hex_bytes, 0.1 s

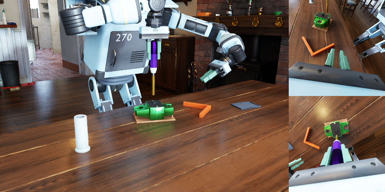R 38 148 1109, 0 100 1, -97 0 -23, 28. L 292 284 1286, -79 56 -23, -28 0 96, 16. Base. Camera 405, 0 28 96, 100 0 0

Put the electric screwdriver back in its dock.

8838937E7800800800FEE800800800800800800DA0800800800
